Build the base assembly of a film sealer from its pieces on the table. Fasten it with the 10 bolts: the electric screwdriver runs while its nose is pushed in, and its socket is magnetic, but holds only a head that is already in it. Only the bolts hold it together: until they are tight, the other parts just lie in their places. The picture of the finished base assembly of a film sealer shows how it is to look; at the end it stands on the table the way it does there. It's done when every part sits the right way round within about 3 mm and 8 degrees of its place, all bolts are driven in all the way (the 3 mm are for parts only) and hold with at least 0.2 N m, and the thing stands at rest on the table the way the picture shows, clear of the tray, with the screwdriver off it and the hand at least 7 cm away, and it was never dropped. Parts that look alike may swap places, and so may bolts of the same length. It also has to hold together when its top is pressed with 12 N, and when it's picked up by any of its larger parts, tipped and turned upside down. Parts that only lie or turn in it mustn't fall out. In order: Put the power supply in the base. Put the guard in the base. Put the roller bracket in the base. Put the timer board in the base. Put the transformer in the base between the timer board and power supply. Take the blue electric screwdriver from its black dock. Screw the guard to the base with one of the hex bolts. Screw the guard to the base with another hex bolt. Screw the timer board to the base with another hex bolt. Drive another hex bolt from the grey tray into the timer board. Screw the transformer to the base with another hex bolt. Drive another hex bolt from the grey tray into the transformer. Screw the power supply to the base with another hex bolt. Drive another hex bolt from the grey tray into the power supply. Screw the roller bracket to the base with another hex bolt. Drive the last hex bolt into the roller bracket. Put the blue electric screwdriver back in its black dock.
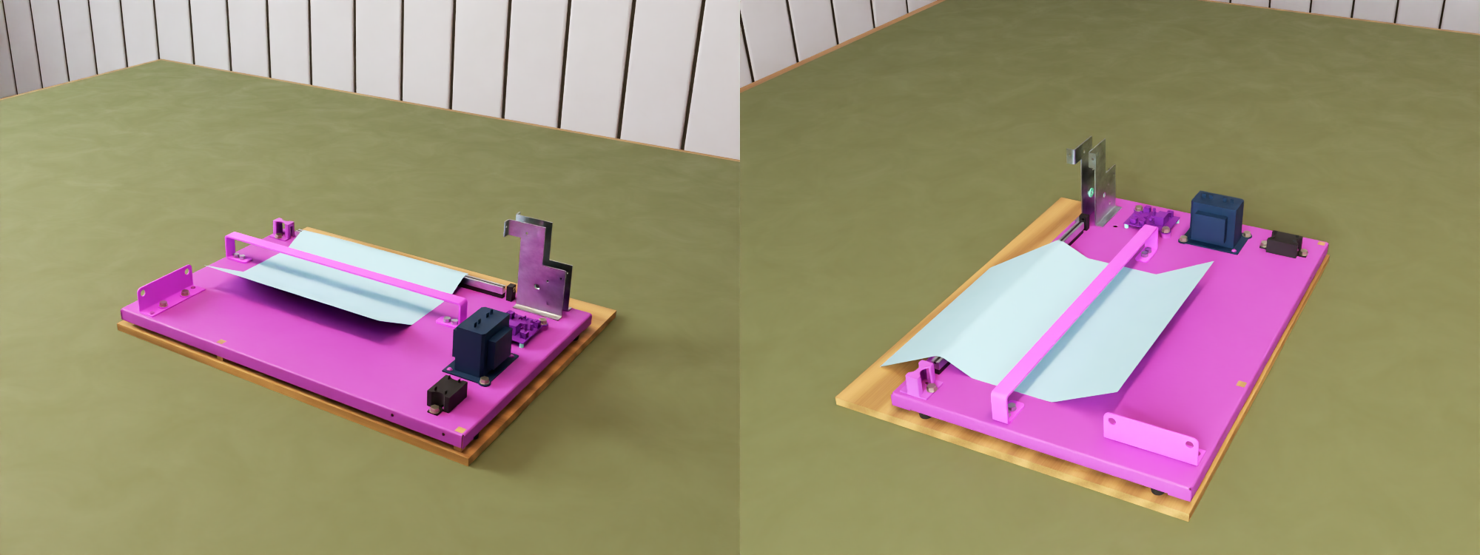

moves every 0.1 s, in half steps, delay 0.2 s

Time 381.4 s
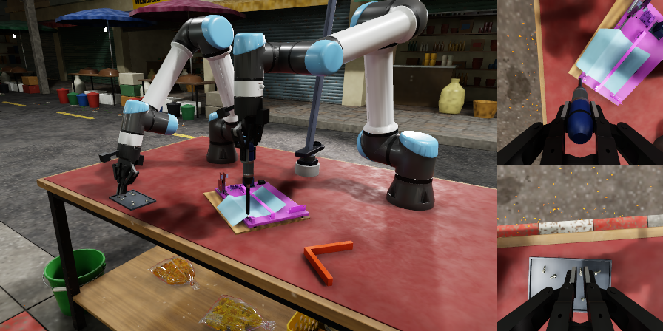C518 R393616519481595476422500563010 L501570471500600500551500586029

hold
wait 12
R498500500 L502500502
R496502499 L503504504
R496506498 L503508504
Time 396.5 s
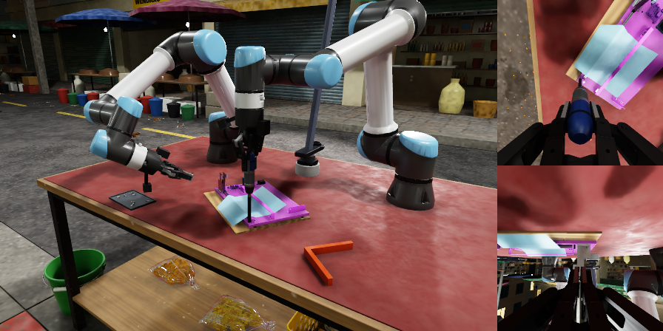C518 R451601517579548537458500591002 L502577472500600500551500586029

hold
hold
L500502500
L502496498
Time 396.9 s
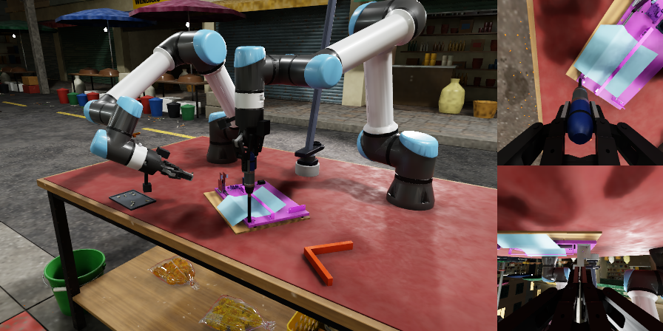C518 R451601517579548537458500591002 L502577472500600500551500586029

L500496498500496500500
L500496500500492500500
L500494502500490500500
L500492500500490500500
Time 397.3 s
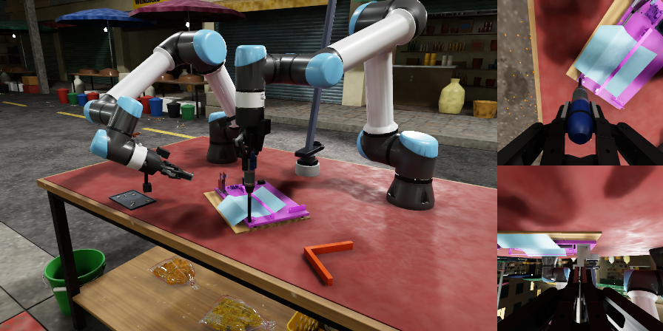C518 R451601517579548537458500591002 L502577472500600500550500587029

L498492500500494500500
hold
hold
hold
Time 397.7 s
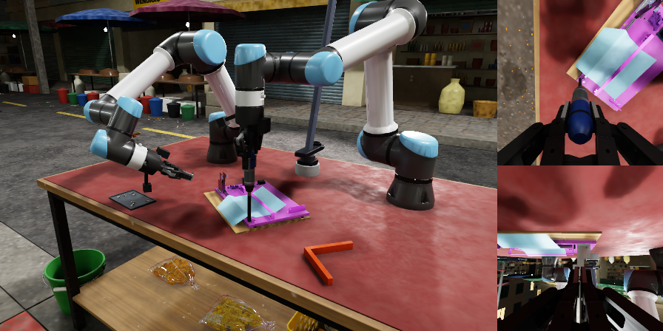C518 R451601517579548537458500591002 L502576472500600500544500590029

hold
L500496500
L500488500
L498482500
L496478499
L498476500
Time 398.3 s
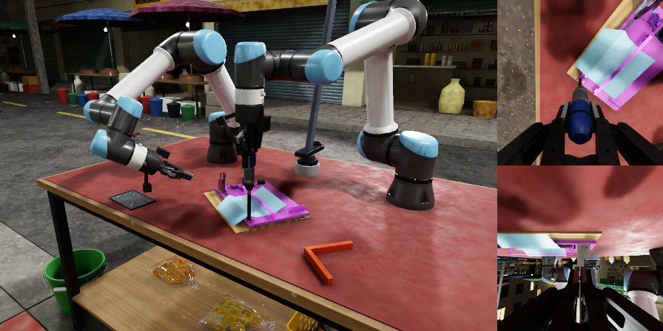C518 R451601517579548537458500591002 L502574472500600500544500590029

L500474502
L502476500
L500478500
L500488498
